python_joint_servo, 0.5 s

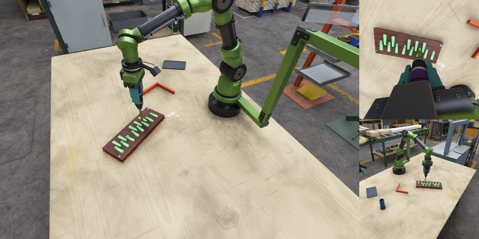R joints -4 19 -9 95 -20 78 6, 420 -28 943, 1 -1 -100, -55 -83 0, 37. Camera 520 583 1430, -29 -63 -72, -91 41 1
arm.servo_j([-0.065, 0.327, -0.156, 1.662, -0.340, 1.357, 0.103])
arm.gripper.move(0.037)

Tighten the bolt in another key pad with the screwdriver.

arm.servo_j([-0.066, 0.329, -0.156, 1.668, -0.337, 1.347, 0.107])
arm.gripper.move(0.027)
